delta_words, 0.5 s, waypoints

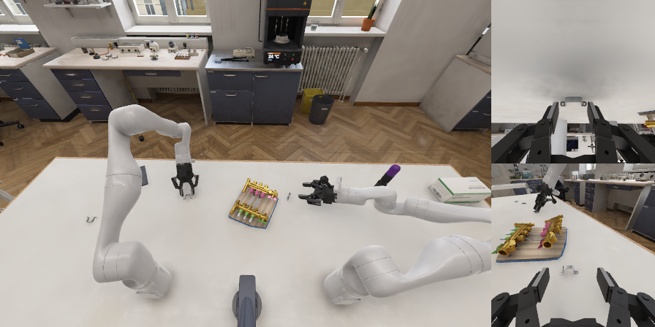R 280 746 514, -82 39 41, 46 4 89, 71. L -297 797 543, 9 73 -68, 99 0 13, 44. Camera 826, 0 73 68, 100 0 0

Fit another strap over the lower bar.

R right 92 up 69 away 6 tipnear 14 cw 4 tipright 12 close 1 L down 2 close 28
